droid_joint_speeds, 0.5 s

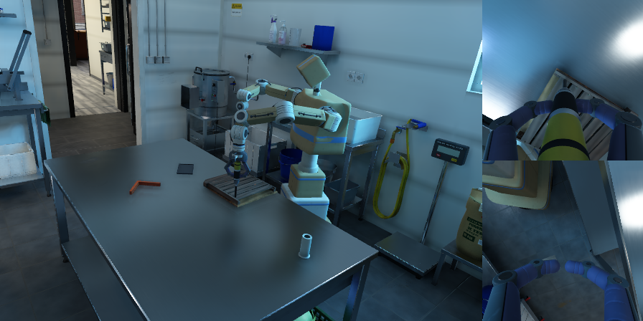R joints 101 45 -107 99 -79 5 138, 400 -333 122, 1 0 -100, 100 9 1, 6, tips 0 -12 130, 0 11 130. L joints 107 21 -135 51 -69 35 -82, 510 370 152, -2 3 -100, 92 -38 -3, 23, tips 0 22 129, 0 -18 130. Torso joints 483. Base. Camera 769 1984 894, -15 -92 -37, -99 14 7

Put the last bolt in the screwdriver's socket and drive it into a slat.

[0.00, 0.00, 0.00, 0.00, 0.00, 0.00, 0.00, 0.95, 0.000, 0.000, 0.000, 0.000, 0.000, 0.000, 0.00, 0.00, 0.00, 0.00, 0.00, 0.00, 0.00, 0.93, 0.000, 0.000, 0.000, 0.000, 0.000, 0.000, 0.000, 0.000, 0.000, 0.000]
